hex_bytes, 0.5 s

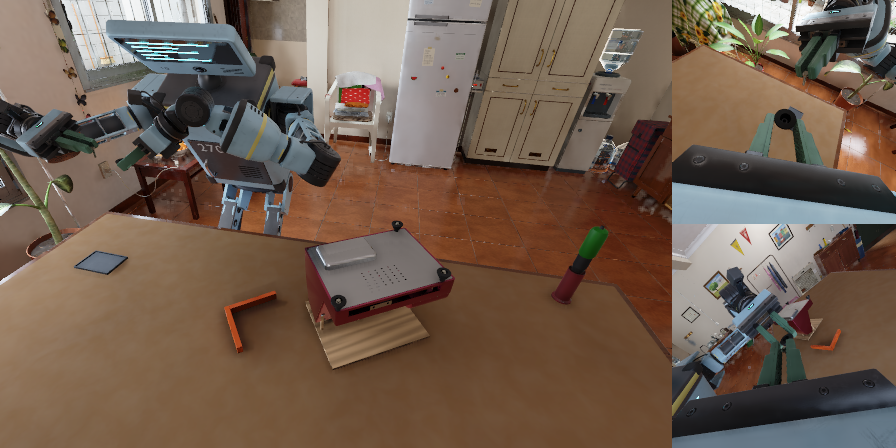R -547 272 704, 96 15 -25, -29 40 -87, 8. L -462 304 694, -81 58 -11, -11 3 99, 28. Base. Camera 649, 2 55 83, 100 -3 0

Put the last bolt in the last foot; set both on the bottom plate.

89D783AA0969A3E721FFD800800800800800800FFF800800800
